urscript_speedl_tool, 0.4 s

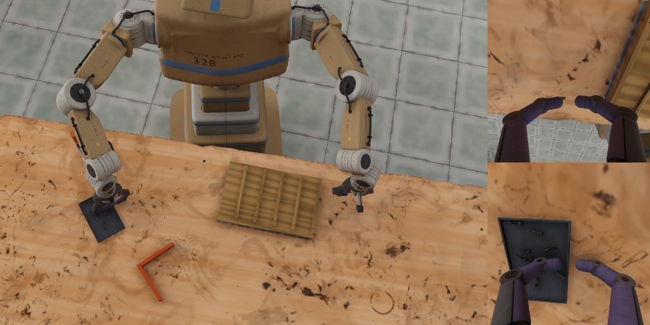R -385 1740 532, -4 100 -3, 86 6 51, 18, tips 0 -18 130, 0 17 131. L 376 1679 556, 0 100 7, -100 0 -2, 17, tips 0 17 130, 0 -16 130. Base. Camera 1742, 2 93 37, 100 -2 0

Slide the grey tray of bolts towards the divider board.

speedl(in_tool([-0.001, 0.001, 0.006, 0.00, 0.00, 0.00]), a=5) # right
rq_move(218) # right
set_thumb([0.000, 0.000, 0.000]) # right
set_index([0.000, 0.000, 0.000]) # right
speedl(in_tool([0.000, 0.000, 0.000, 0.00, 0.00, 0.00]), a=5) # left
rq_move(221) # left
set_thumb([0.000, 0.000, 0.000]) # left
set_index([0.000, 0.000, 0.000]) # left
set_base([0.000, 0.000, 0.000])
